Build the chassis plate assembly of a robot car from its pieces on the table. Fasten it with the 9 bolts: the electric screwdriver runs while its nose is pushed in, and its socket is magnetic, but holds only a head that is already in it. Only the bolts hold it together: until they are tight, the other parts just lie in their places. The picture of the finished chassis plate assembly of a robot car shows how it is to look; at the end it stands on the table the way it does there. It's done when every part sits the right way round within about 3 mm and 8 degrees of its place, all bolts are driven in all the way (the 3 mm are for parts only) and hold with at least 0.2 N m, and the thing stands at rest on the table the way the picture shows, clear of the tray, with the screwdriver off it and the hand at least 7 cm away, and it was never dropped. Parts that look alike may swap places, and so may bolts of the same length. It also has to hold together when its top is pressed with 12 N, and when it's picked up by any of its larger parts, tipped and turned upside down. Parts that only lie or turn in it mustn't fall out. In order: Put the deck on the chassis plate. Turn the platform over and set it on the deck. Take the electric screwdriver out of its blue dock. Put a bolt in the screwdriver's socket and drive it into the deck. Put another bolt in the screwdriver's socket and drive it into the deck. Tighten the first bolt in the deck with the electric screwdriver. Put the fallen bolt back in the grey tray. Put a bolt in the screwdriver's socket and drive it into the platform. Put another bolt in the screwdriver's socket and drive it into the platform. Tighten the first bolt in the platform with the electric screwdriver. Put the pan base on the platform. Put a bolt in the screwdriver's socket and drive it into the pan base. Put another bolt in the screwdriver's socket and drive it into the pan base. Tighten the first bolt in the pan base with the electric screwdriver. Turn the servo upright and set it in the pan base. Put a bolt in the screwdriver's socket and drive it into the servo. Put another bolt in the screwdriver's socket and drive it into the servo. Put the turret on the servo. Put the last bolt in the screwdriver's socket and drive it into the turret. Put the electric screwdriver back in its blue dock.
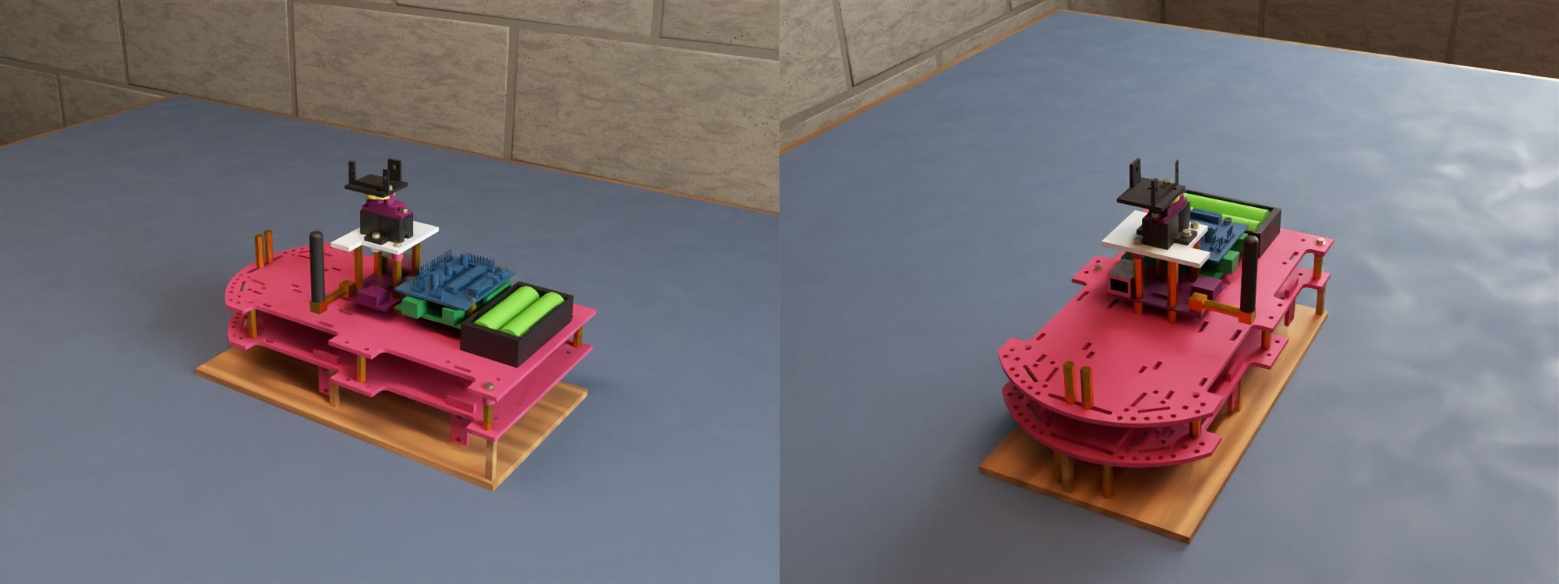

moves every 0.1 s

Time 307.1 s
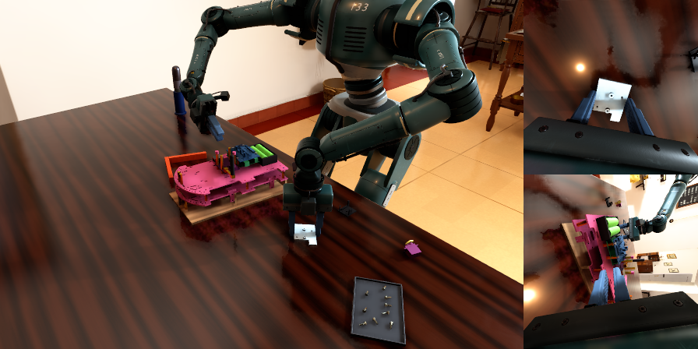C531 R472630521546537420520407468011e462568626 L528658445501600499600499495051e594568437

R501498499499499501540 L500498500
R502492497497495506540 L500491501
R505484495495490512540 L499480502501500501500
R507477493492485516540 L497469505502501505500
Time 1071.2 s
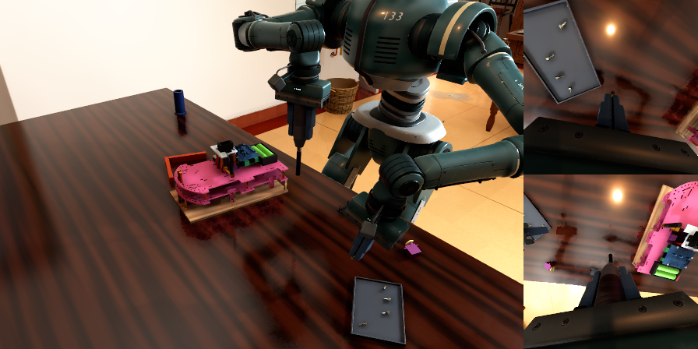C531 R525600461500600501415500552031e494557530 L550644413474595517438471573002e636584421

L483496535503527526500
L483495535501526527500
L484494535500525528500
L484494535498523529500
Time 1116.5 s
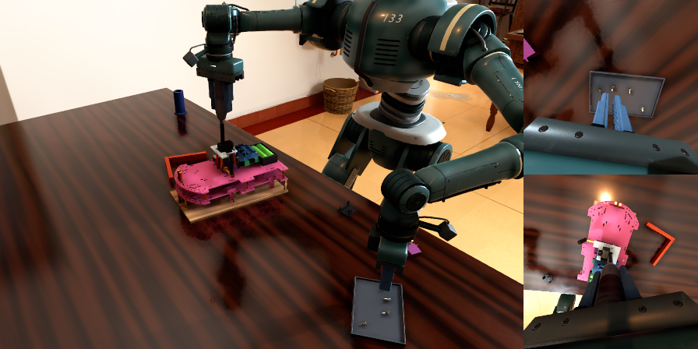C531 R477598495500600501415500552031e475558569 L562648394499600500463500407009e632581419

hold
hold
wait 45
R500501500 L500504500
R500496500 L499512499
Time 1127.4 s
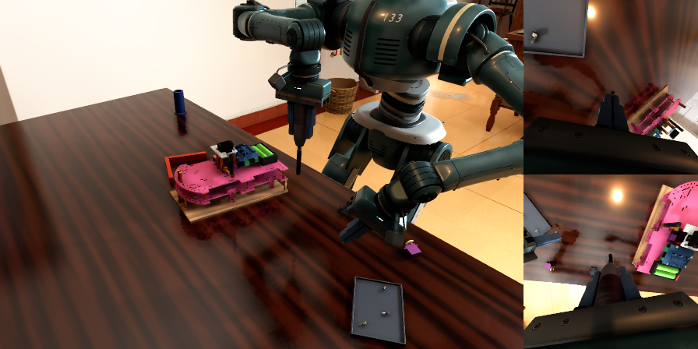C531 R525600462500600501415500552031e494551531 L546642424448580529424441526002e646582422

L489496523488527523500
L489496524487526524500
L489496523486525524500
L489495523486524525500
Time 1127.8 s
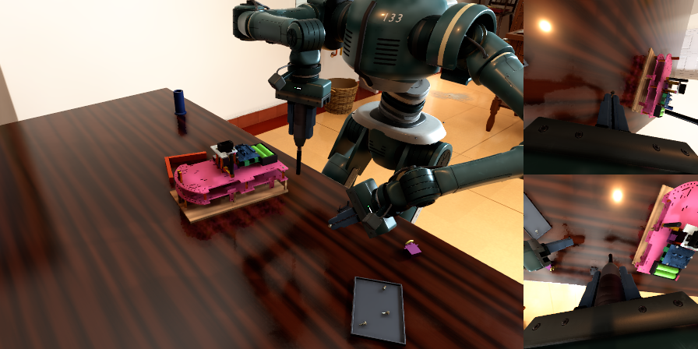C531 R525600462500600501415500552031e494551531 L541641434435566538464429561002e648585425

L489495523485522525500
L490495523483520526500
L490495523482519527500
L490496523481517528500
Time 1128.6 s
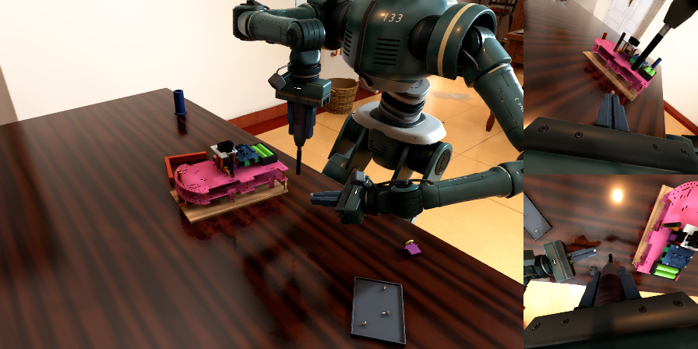C531 R525600462500600501415500552031e494551531 L532637453419530550546479586002e649605437

L486495518487506518500
L484495515492504511500
L485496512496502505500
L488496509
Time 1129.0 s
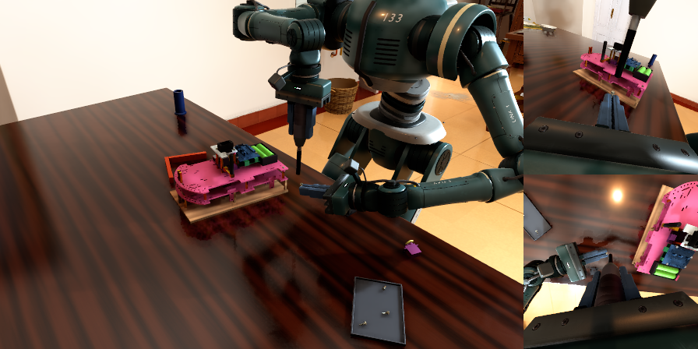C531 R525600462500600501415500552031e494551531 L526635460417522552553500585002e645612442

L493497504
hold
hold
hold
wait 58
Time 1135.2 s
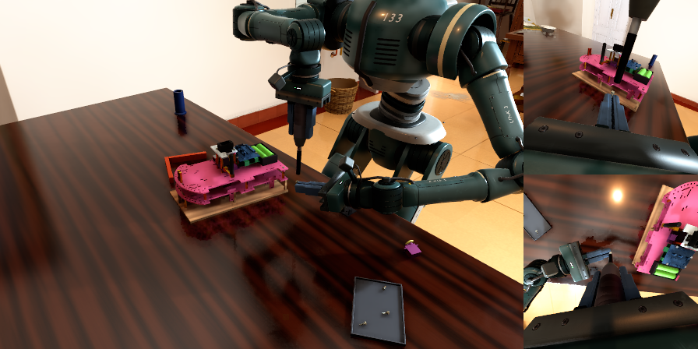C531 R525600462500600501415500552031e494551531 L524634461417522552553500585002e643612441

R500503500
R499509499
R499512499
R500512499
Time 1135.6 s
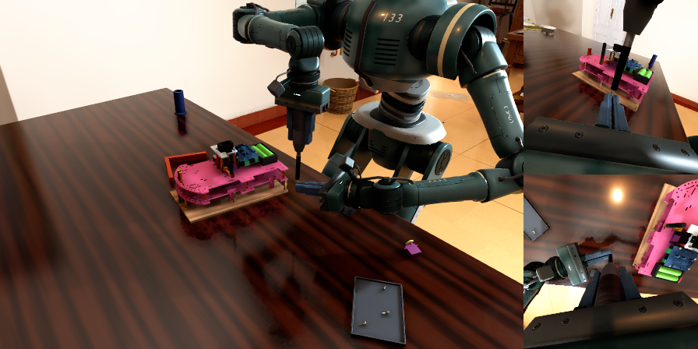C531 R525604461500600501415500552031e494553531 L524634461417522552553500585002e643612441

R500510500
R500507500
R500506500 L500497501500500501500
hold
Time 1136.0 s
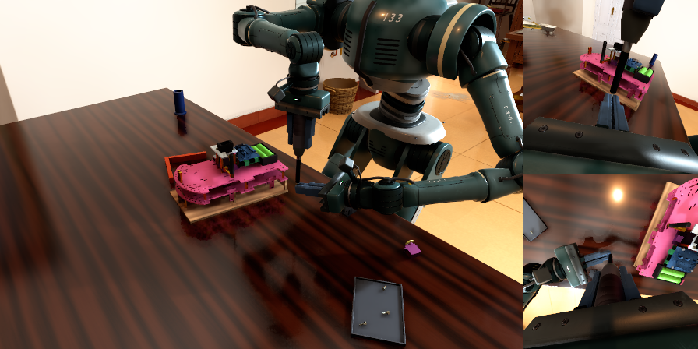C531 R525606461501600501415500552031e494554531 L524635461417523552553500585002e643612441

hold
R500504500
hold
R500504500
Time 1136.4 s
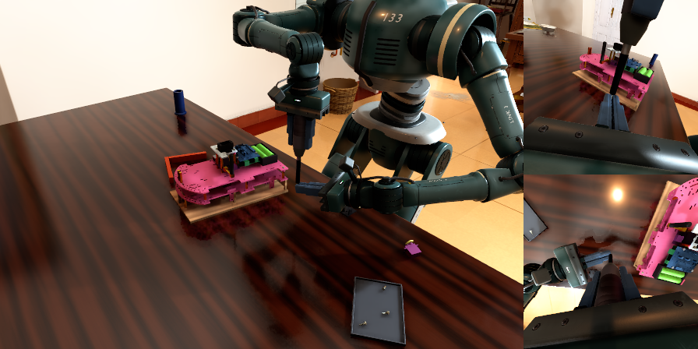C531 R525606461501600501415500552031e494554531 L524635461417523552553500585001e643612441

R500504500
hold
R500504500
R500504500 L500498500
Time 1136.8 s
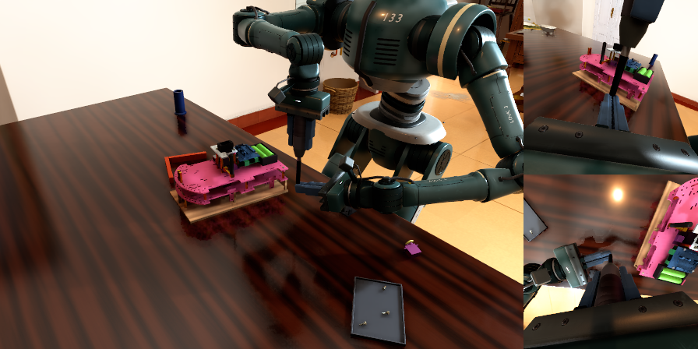C531 R525607461501600501415500552031e494554531 L524634461417523552553501585002e643612441

R500504500
R500505500
hold
hold
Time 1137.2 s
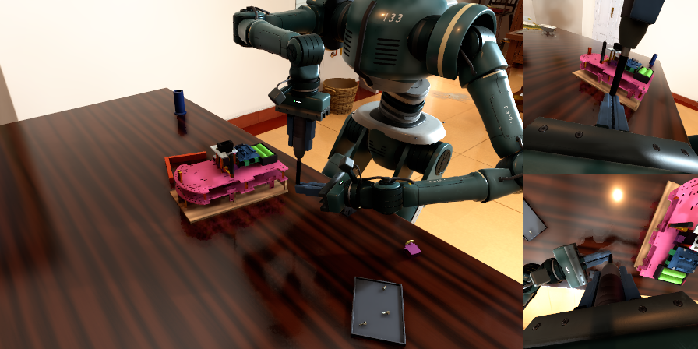C531 R525607461500600501415500552031e494555530 L524635461418523552553501585002e643612441

hold
hold
hold
hold
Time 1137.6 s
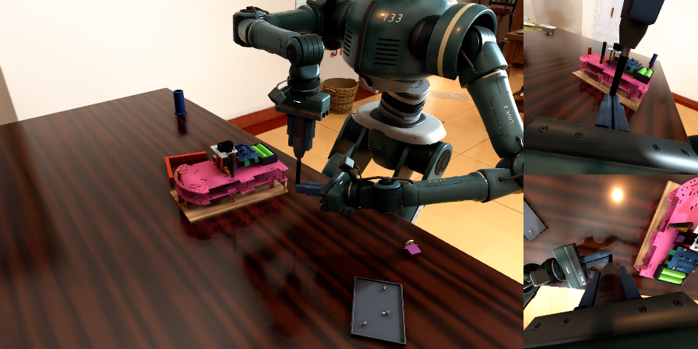C531 R525607461500600501415499552031e494555530 L524635461418523552553501585002e643612441

hold
hold
hold
hold
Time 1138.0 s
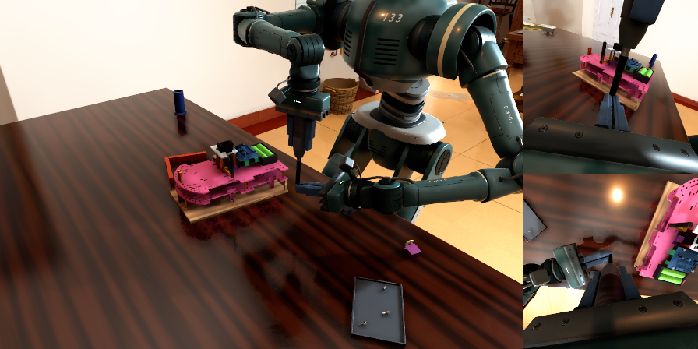C531 R525607461500600501415499552031e494554530 L524635461418523552553501585002e643612441

hold
R500502500
R500499500
R500499499
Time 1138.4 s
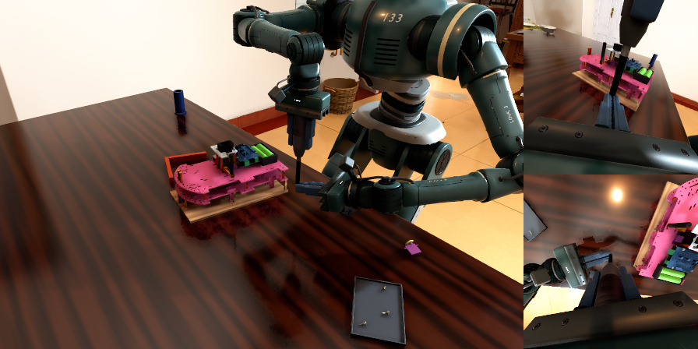C531 R525606461500600501415499552031e494554530 L524634461417523552553501585001e643612441

hold
R501502500
hold
hold
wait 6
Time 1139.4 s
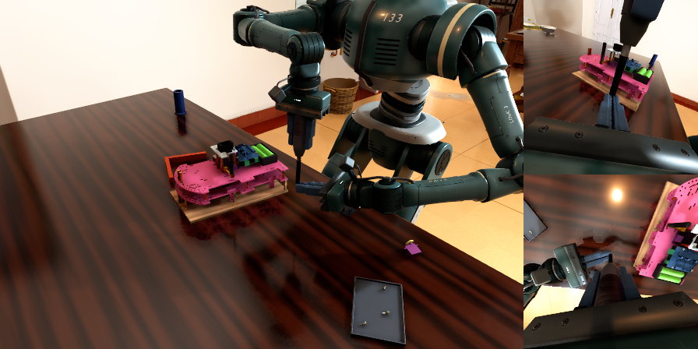C531 R525606461500600501415499552031e494554530 L524634461417523552553501585002e643612441

hold
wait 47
R500501499 L500499500500500501514
R500500499 L500499500500500501508
R500499500 L500499501
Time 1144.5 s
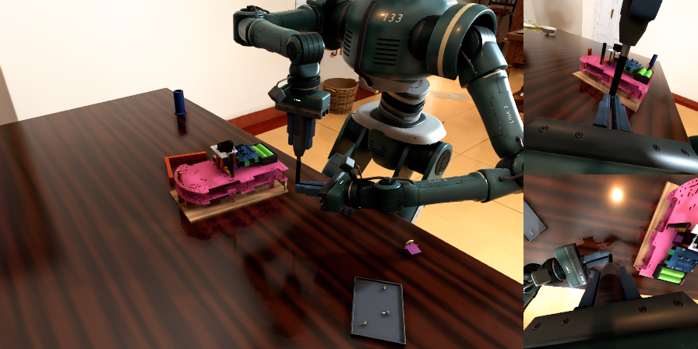C531 R525606461500600501415499552031e494554530 L524634461417522552553501585009e643613442

R501499501
R501496500
R500493500
R497485502 L505500497
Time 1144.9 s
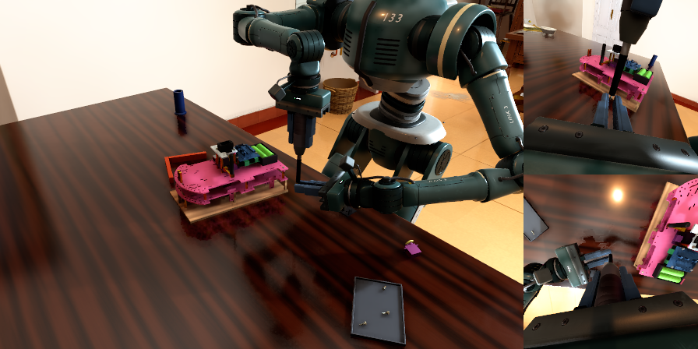C531 R525605461500600501415500552031e494553530 L524634461417522552553501585009e643613442

R493475505 L513498492500500499500
R484468509 L523498487495500496540
R474467516 L532501483486501491540
R465471522 L537504482478503486540
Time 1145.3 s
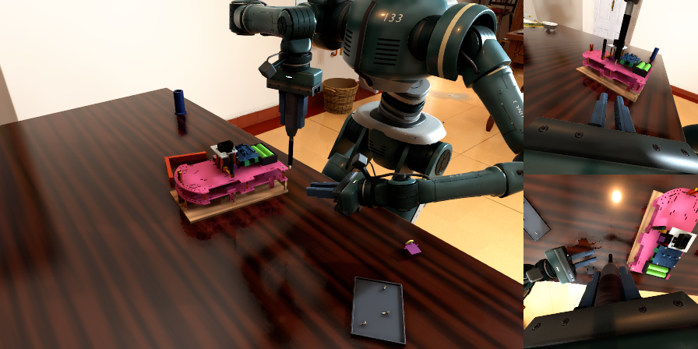C531 R518593465500600501415500552031e491548535 L533634456419532549554505584019e651604437

R460477525 L540506482474505483533
R458485527 L541506482473506481500
R456491527 L542506482473507480500
R456496528 L542506482474509480500
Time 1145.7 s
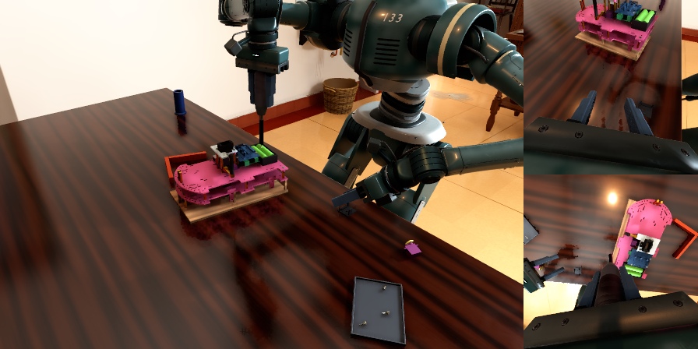C531 R500586476501600501415500552031e483545549 L551636448437569535564521574052e659581428

R457499527 L542505481475510479500
R461501525 L543505480476511478500
R467503521 L544504479477512477500
R478506514 L544506480479513476500
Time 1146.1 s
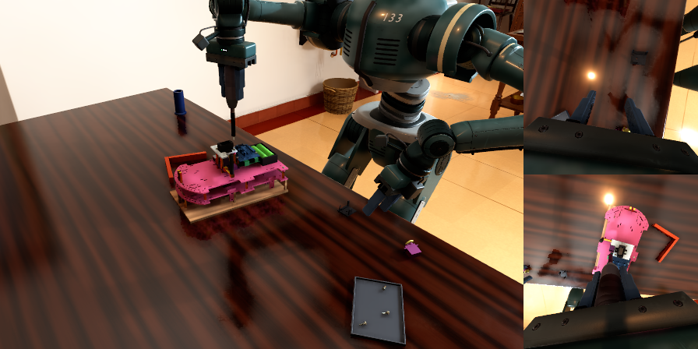C531 R484586487501600501415500552031e478547561 L569637440467594513581521554052e661572426

R490510506 L543509481481513475500
R498509502 L538514484484511477500
L528521488489509482500
L518522493493506488500
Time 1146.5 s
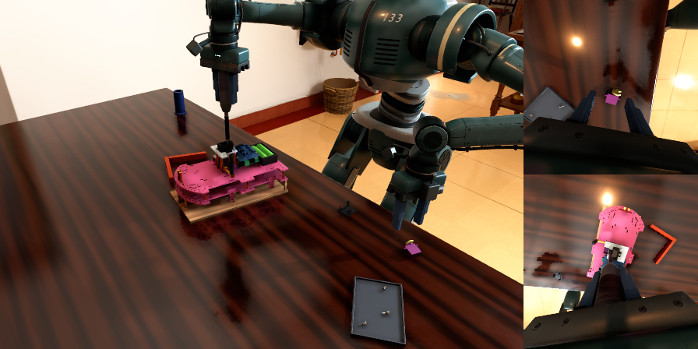C531 R481590489500600501415500552031e477549563 L585643432498600492593504537052e659575426

L511518496496504493500
L506511498498502496500
L502506500
hold
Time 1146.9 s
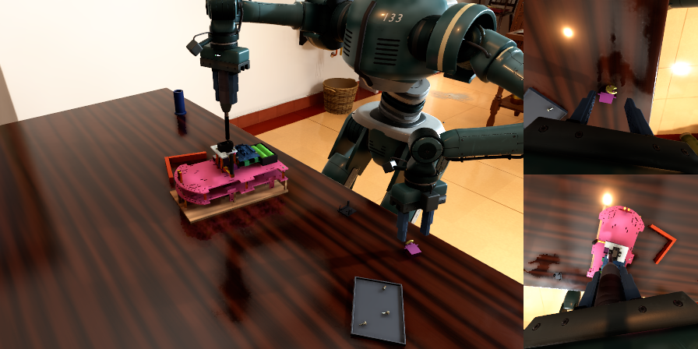C531 R481590489500600501415500552031e477549563 L588648431505599488594499533052e658578426

hold
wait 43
R500500500
R500502500
R500504500
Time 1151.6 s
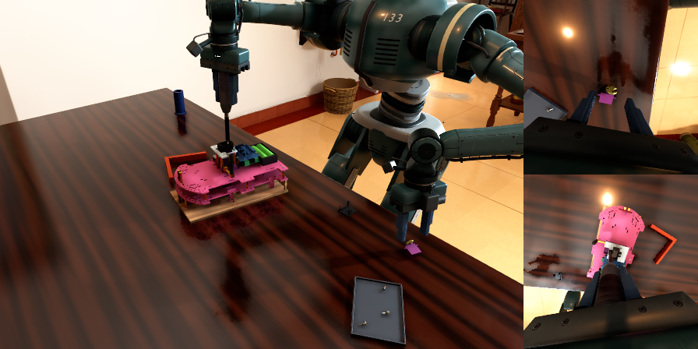C531 R481591489500600501415500552031e477549563 L588648431505599489594499533052e658578426

R501506500
R501506500
R500507500
R500506500
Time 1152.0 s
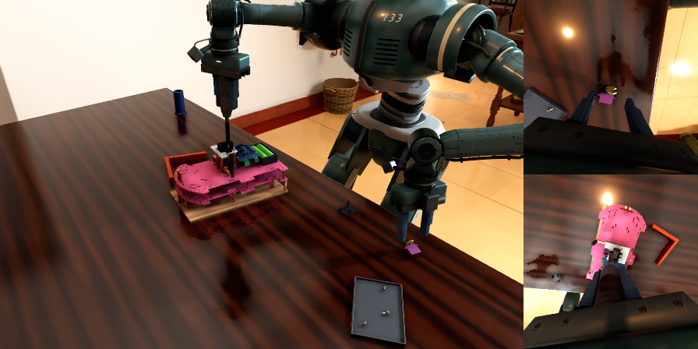C531 R481594489500600501415500552031e477550564 L588648431505599489594499533052e658578426

R500504500
R500502500
R500501500
R500501500
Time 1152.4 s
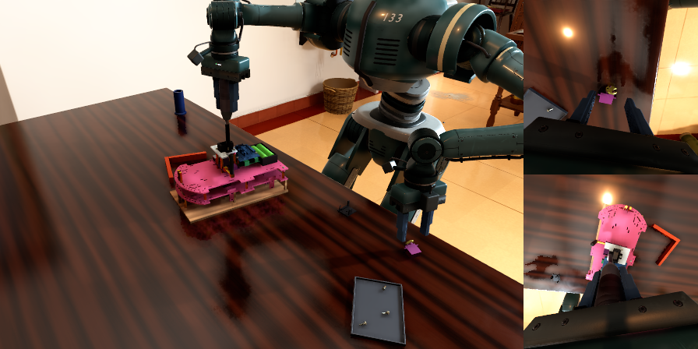C531 R481595489500600501415500552031e477551564 L588648431505599489594499533052e658578426

R500501500
R500501500
R500501500
R500501500
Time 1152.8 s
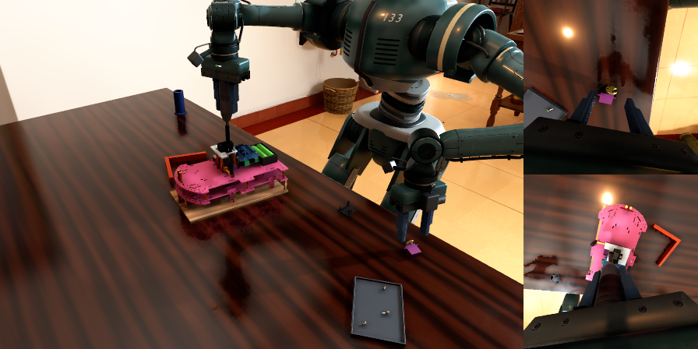C531 R481596489500600501415500552031e477551564 L588648431505599489594499533052e658578426

R500501500
R501501500
R501501500
R500501500
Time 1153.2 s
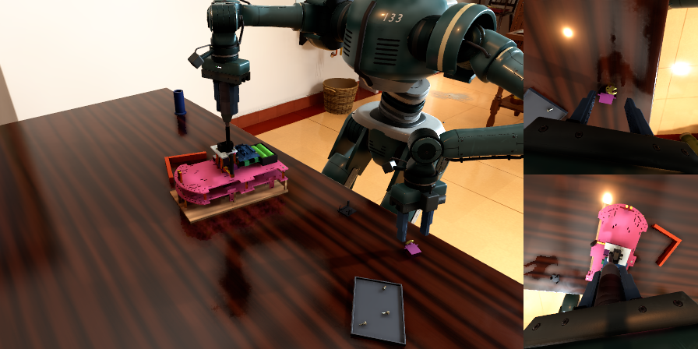C531 R481597489500600501415500552031e476552564 L588648431505599489594499533052e658578426

R500501500
R500501500
R500502500
hold
hold
R500501500 L500500500
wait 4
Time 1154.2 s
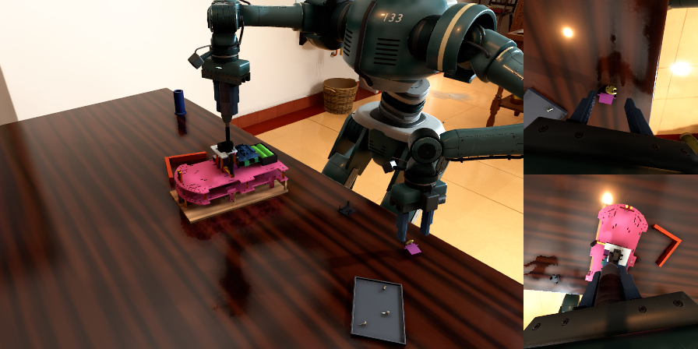C531 R481597489500600501415500552031e476552564 L588648431505599489594499533052e658578426

Re500511499
Le500498499
hold
hold
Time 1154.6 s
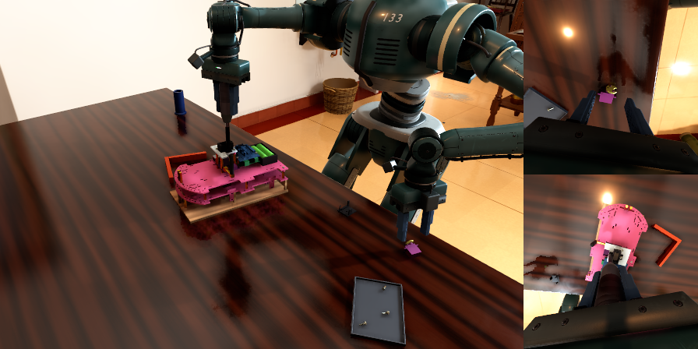C531 R481597489500600501415500552031e476554563 L588648431505599488594499533052e658577426

hold
L500500500
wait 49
R499500500
hold
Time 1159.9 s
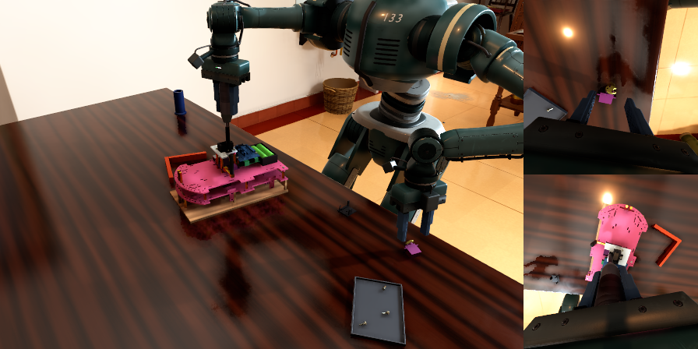C531 R481597489501600501415500552031e476554563 L588648431505599489594499533052e658577426

hold
hold
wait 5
R500499500
hold
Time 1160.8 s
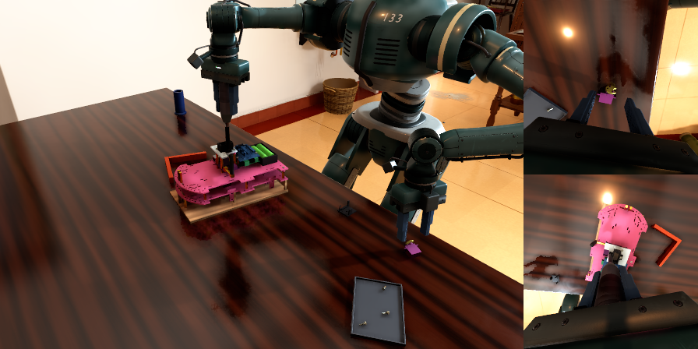C531 R481597489501600501415500552031e476554563 L588648431505599489594499533052e658577426

Re500506499
hold
hold
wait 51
R500501500
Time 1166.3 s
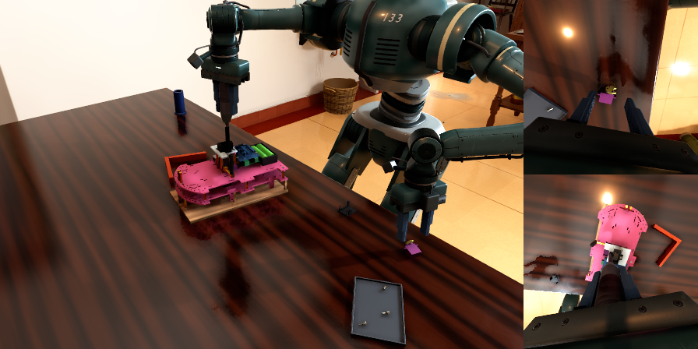C531 R481597489500600501415500552031e476555563 L588648431505599489594499533052e658577426

R500504500
R500506500
R500507500
hold
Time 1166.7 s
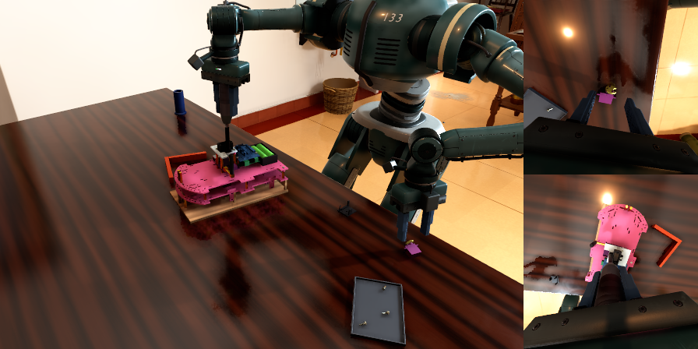C531 R481598489500600501415500552031e476556563 L588648431505599488594499533052e658577426

R500505500
R500506500
hold
hold
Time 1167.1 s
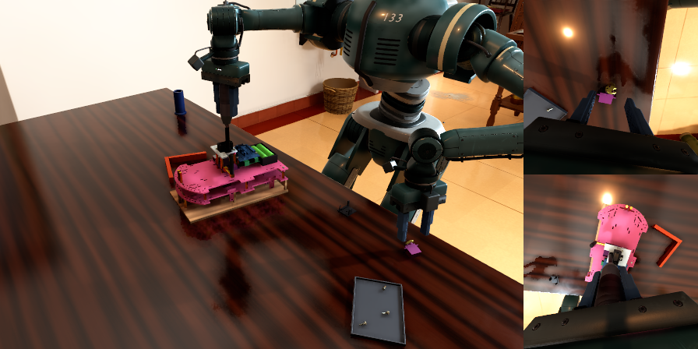C531 R481598489500600501415500552031e476556563 L588648431505599489594499533052e658577426

R500506500
hold
hold
R500506500
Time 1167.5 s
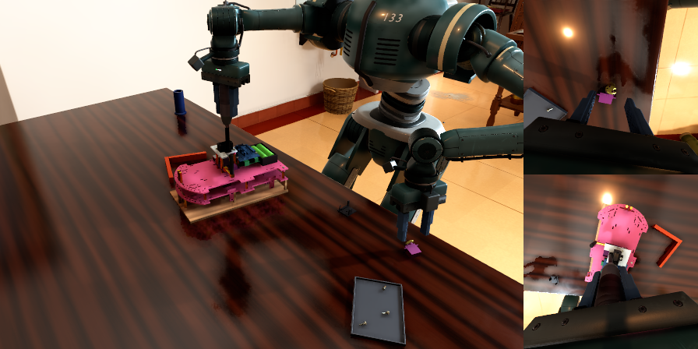C531 R481598489500600501415500552031e476556563 L588648431505599489594499533052e658577426

hold
R500506500
hold
R500506500
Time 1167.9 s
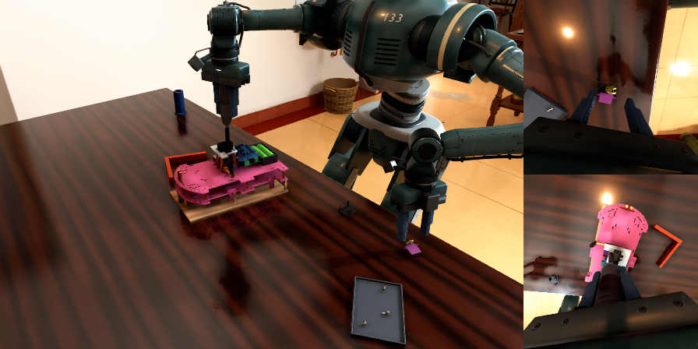C531 R481598489500600501415500552031e476556563 L588648431505599488594499533052e658577426

R500507500
hold
hold
hold
